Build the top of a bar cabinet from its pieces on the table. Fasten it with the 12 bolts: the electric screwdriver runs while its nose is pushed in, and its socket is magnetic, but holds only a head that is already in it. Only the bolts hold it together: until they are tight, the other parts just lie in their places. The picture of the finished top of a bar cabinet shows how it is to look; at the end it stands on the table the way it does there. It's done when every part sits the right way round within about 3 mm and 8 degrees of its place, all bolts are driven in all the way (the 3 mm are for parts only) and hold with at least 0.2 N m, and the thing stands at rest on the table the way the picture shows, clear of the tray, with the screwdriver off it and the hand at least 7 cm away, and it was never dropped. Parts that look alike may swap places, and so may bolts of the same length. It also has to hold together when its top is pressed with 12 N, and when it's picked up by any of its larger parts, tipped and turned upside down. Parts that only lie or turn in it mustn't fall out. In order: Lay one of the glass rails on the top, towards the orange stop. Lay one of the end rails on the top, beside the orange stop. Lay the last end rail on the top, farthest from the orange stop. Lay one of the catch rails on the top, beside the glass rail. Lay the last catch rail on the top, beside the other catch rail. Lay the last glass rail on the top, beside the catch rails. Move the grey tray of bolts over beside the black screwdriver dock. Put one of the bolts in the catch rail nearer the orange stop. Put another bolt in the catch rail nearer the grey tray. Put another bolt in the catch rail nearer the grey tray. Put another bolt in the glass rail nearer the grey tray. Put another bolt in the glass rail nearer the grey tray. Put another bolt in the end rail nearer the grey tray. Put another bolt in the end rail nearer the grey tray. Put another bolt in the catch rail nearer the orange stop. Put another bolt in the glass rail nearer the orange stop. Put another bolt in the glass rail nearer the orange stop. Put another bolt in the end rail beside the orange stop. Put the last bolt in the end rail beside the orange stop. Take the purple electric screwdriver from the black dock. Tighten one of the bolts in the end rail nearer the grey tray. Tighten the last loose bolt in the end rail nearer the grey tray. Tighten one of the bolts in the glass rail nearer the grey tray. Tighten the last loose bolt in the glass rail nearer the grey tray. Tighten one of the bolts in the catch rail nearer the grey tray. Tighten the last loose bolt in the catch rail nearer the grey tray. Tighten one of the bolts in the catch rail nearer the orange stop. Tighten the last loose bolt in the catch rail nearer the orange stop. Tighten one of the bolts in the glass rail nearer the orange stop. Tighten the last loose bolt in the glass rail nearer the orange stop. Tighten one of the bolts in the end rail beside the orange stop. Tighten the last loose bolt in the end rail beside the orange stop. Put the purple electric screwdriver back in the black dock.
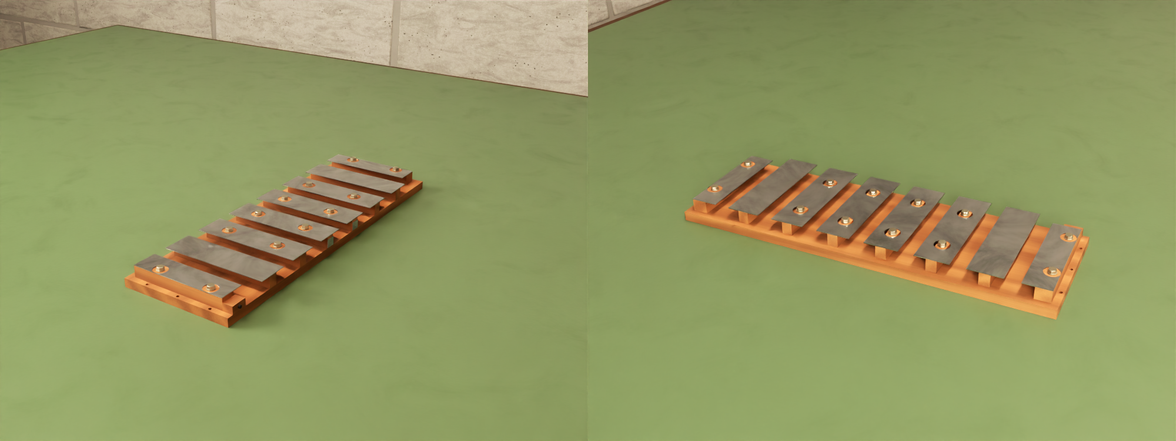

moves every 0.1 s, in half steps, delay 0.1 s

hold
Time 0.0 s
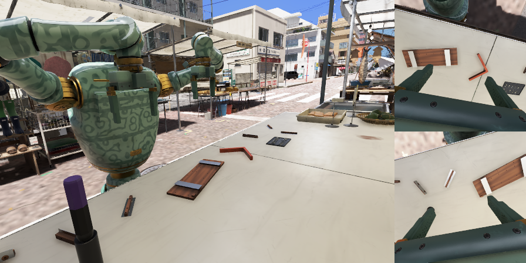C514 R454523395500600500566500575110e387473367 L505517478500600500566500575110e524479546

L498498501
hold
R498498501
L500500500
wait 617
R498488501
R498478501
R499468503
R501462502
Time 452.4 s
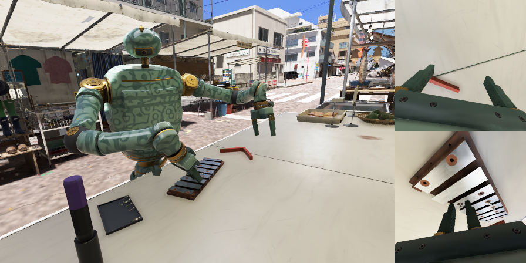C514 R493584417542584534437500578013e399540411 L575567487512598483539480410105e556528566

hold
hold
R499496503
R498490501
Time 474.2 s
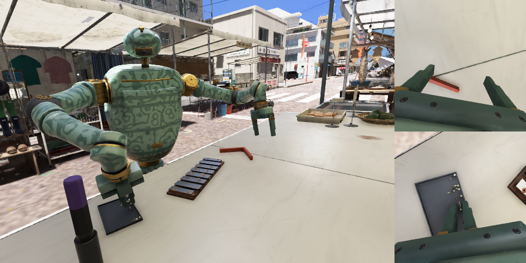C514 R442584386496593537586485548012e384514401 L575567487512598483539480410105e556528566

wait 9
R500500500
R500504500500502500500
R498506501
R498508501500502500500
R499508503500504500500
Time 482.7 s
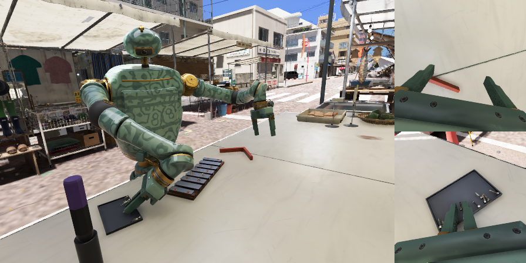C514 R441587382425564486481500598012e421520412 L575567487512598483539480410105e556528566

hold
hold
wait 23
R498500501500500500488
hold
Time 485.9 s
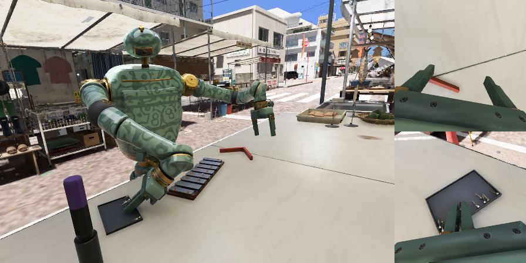C514 R441587383425564486481500598006e421520412 L575567487512598483539480410105e556528566

R506468509503500492500
R515466516506500483500
R525466527509500473500
R536470537513500463500
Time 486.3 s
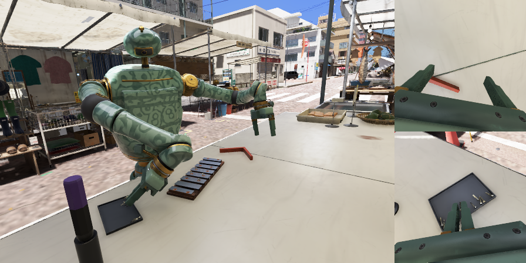C514 R443582384430570487481499598006e418514409 L575567487512598483539480410105e556528566

R546476546517498455500
R553480552516498448500
R554484556517498446500
R554490556517496446500
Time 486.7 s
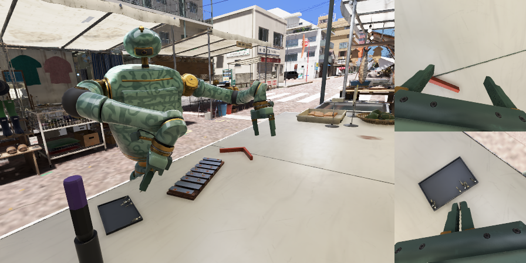C514 R453576394456590494478496598006e407509404 L575567487511598483539480410105e556528566

R556494555516496447500
R556498555515496445500
R555502553515496445500
R553504552513496445500
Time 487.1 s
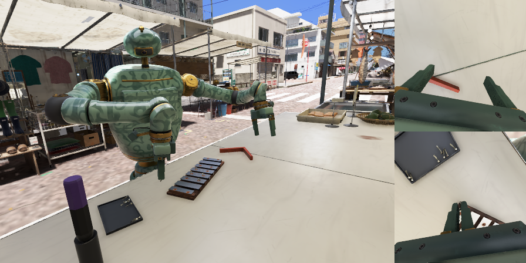C514 R465574406496600504473495596006e395515402 L575567487511598483539480410105e556528566

R553506552513496445500
R549510549512496448500
R543516543510498453500
R530518533506498465500
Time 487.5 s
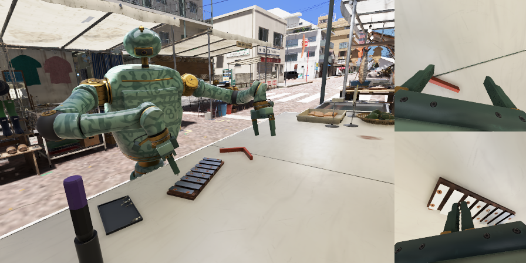C514 R478576419538591515468498595006e384531405 L575567487511598483539480410105e556528566

R520520524504498477500
R512518515503500486500
R504514505
R500508500
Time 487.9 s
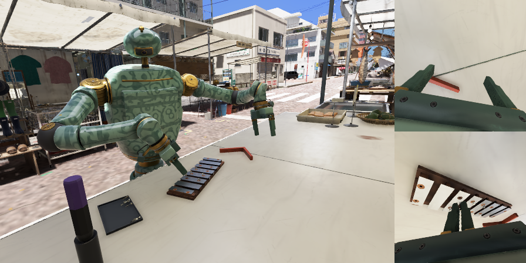C514 R482580423552584517467500595006e382537407 L575567487512598483539480410105e556528566

hold
hold
hold
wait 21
R499502503
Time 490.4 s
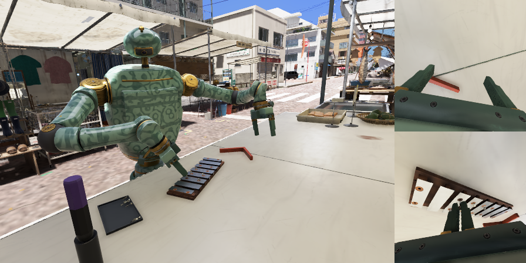C514 R482581423552584517468500595006e382537408 L575567487512598483539480410105e556528566

R497504503
R499504503
R498506501
R498506501
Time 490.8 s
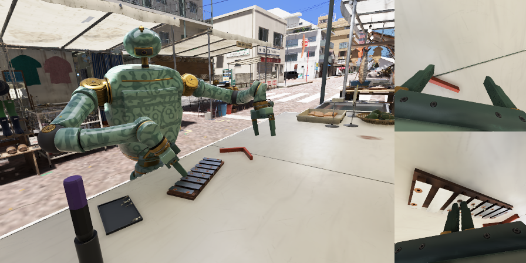C514 R482582423552584517468500595006e382537408 L575567487512598483539480410105e556528566

R498506501
R500504500
R500504500
hold
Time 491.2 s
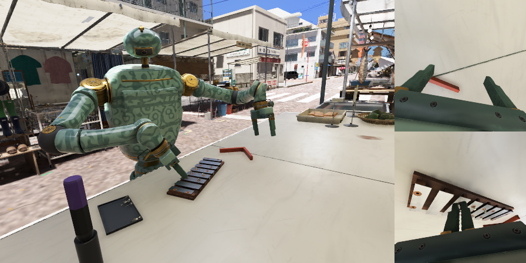C514 R482584423552584517468500595006e381538408 L575567487512598483539480410105e556528566

hold
R498500501
hold
hold
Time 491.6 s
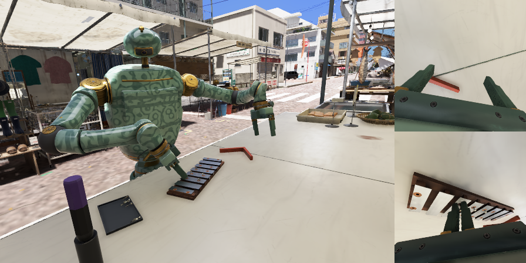C514 R482584423552584517468500595006e381538408 L575567487512598483539480410105e556528566

hold
hold
hold
hold
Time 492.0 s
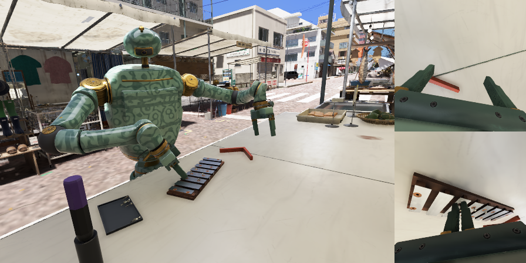C514 R482584423552584517468500595006e381538408 L575567487512598483539480410105e556528566

hold
hold
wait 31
R501498502500500500514
R501498502500500500507
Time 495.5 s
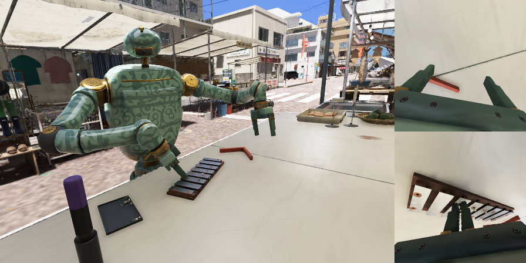C514 R482584423552584517468500595006e381538408 L575567487512598483539480410105e556528566

hold
hold
hold
R498492501
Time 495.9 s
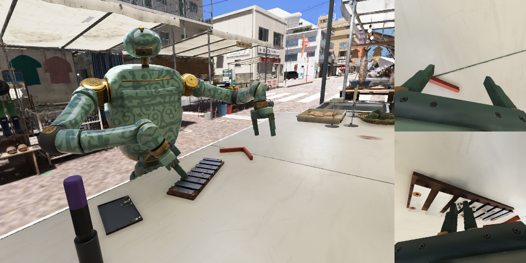C514 R482584423552584517468500595013e381538408 L575567487512598483539480410105e556528566

R497484499498500501500
R489476494495498504500
R478474487492496512500
R461474477487494520500
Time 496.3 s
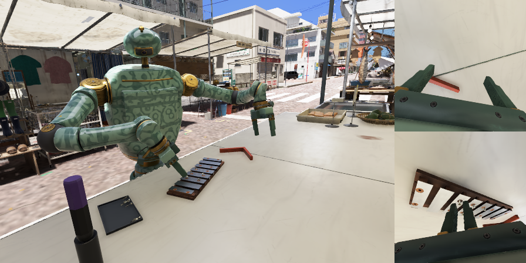C514 R480580422549586516467502594013e381534406 L575567487512598483539480410105e556528566

R444476468479492528500
R429486457473488536500
R421496452472486543500
R415502448472486548500
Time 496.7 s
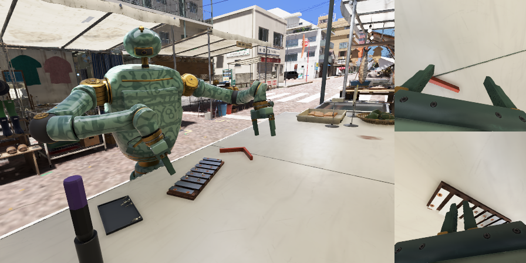C514 R467576414528596503458509590013e380523403 L575567487512598483539480410105e556528566

R416504445473486547500
R415508443474486549500
R419512446477486550500
R425516450479486549500
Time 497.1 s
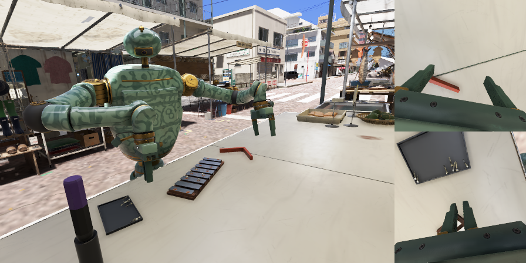C514 R448578402493599484446509583013e381516401 L575567487512598483539480410105e556528566

R432520454483488543500
R445522464485490534500
R461520477491492525500e507512502
R479516489495496515500
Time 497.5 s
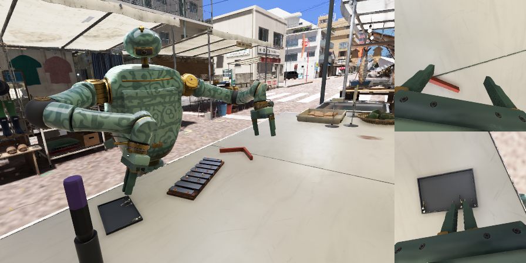C514 R436582394470591473438503578013e383515401 L575567487512598483539480410105e556528566

R493512498
hold
hold
hold
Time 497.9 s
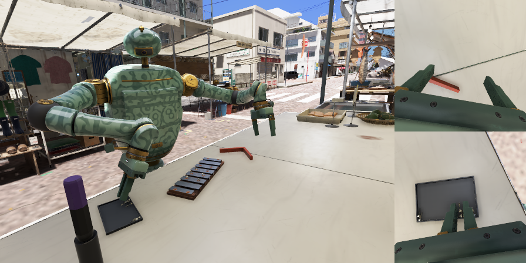C514 R434584392464588470436500577013e384517402 L575567487512598483539480410105e556528566

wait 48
R500500500
R502504499500502500500
R504506500498504501500
R504506500498504501500
R504506500
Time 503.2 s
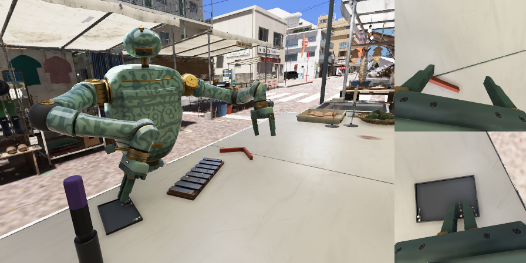C514 R434585392463588470438500578013e385518402 L575567487512598483539480410105e556528566

R503506501500502500500
R500506500
R498506501
hold
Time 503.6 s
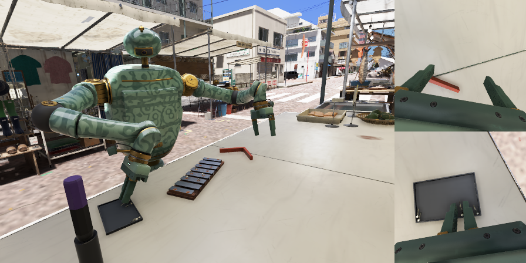C514 R435587392463588471439500579013e386519402 L575567487512598483539480410105e556528566

R499500503
hold
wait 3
R499500498
R499500498500500500494
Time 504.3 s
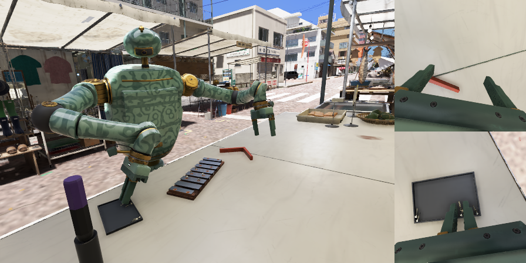C514 R435587392463588471439500579013e386519402 L575567487512598483539480410105e556528566

hold
R498500501
hold
hold
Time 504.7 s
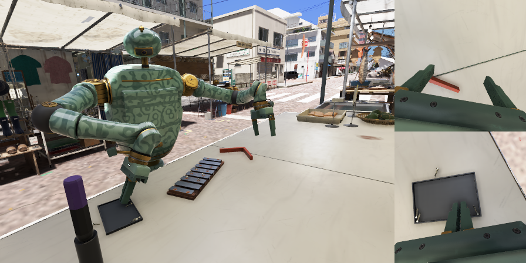C514 R435587392463588471439500579004e386519402 L575567487512598483539480410105e556528566

R497500497
R493498494499498498500
R490498491499496498500
R487498490500494500500
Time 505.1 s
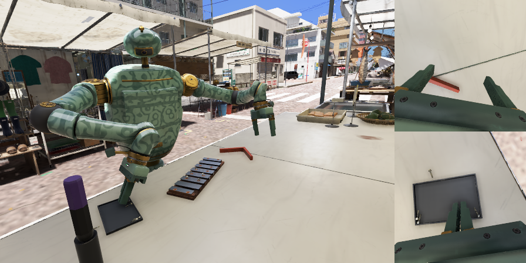C514 R433587391464588470437501578004e384519402 L575567487512598483539480410105e556528566

R489500494
R492500497500498500505
hold
R500498500500500500505
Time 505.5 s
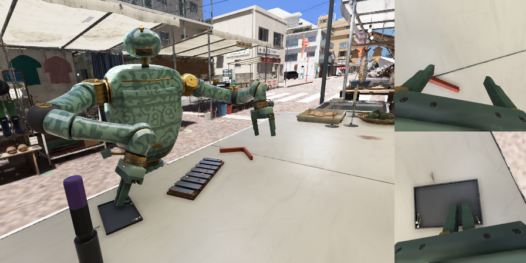C514 R432587390464588469436501577008e382519402 L575567487512598483539480410105e556528566

hold
hold
R498498501497500503500
R500498500494500507500
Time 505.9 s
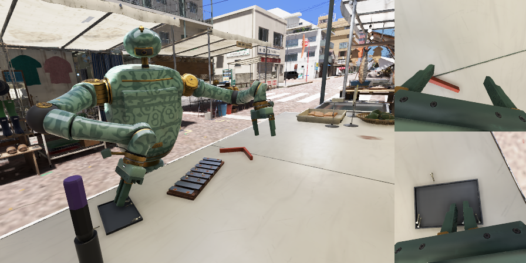C514 R432587390463588469436501577013e383519402 L575567487512598483539480410105e556528566

R501496502487500516500
R501494502480500525500
R503494501478500526500
R501494502478500526500
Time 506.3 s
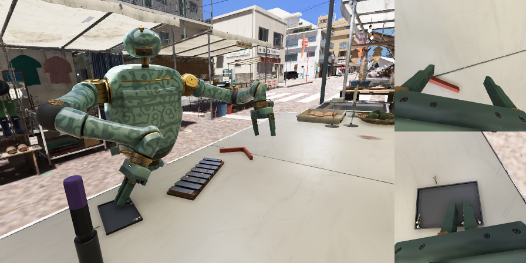C514 R432587390450576458436500577013e393517402 L575567487512598483539480410105e556528566

R501494502481500523500
R501496502487500516500
R500498500494500507500
hold
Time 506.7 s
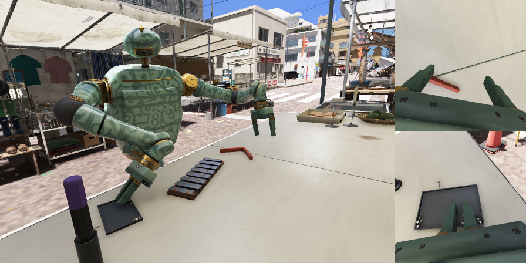C514 R432586390442565451436501576013e402515404 L575567487512598483539480410105e556528566

R498498501500500500500
hold
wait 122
R501494502
R501486502
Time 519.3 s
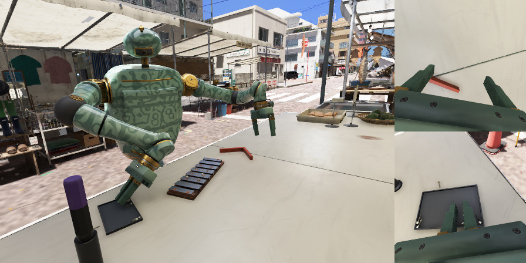C514 R432586390442565451436500577013e402515404 L575567487512598483539480410105e556528566

R501480502503500497500
R503476503508500493496
R509476505516498485500
R513478506523498476500
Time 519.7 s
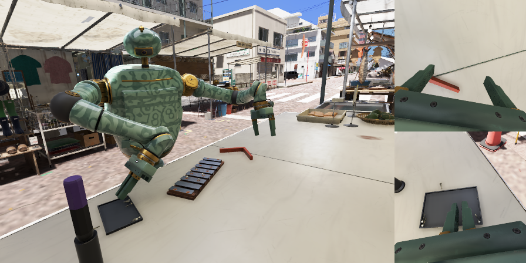C514 R433581391447572455435500576009e398511402 L575567487512598483539480410105e556528566

R514484508528498472500
R516490507531498469491e434524496
R518498508532496466500
R518502508533496463500
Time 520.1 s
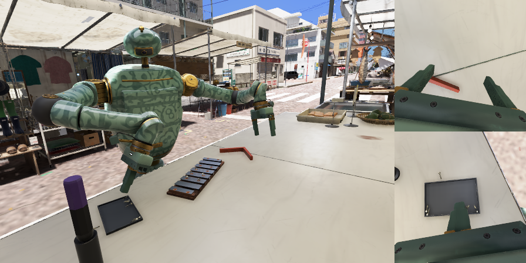C514 R437578392464588470434498575000e388514401 L575567487511598483539480410105e556528566

R518508508533496463500
R520512507531496464500
R517518504528496467500
R515522505523496472500
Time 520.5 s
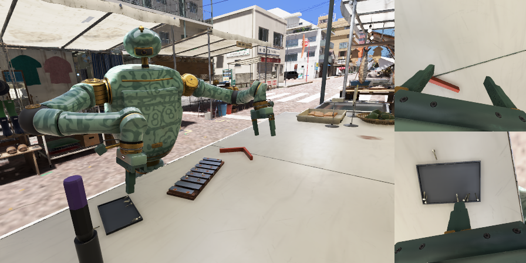C514 R441581393493600495430499572000e374522403 L575567487511598483539480410105e556528566

R510522505517498478500
R506518504511500485500
R503514503506500493500
R501510502
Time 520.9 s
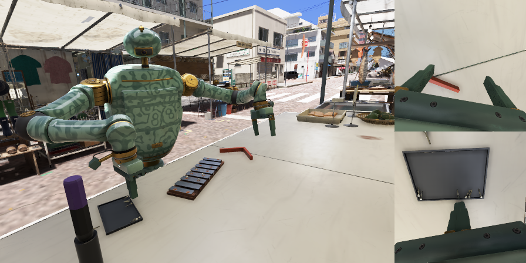C514 R443585394504600504430500571000e370526405 L575567487512598483539480410105e556528566

hold
hold
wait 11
R500500500501500497500
R500504500501504497500
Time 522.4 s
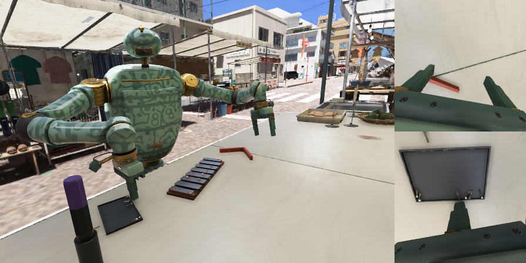C514 R443586394505600504430500571000e370526405 L575567487512598483539480410105e556528566

R500506500
R501508502500502500500
R501506502
R501506502
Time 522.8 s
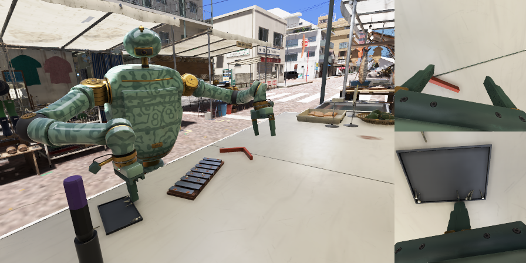C514 R443587394505600505431500573000e370527405 L575567487512598483539480410105e556528566

R500504500
hold
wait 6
R498500501
R496500500
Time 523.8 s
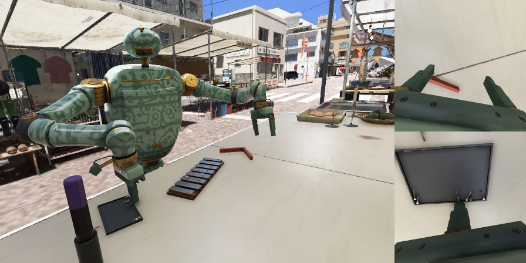C514 R444588394505600505431500573000e370528405 L575567487512598483539480410105e556528566

R492500497
R491500493
R490500491
R490498491
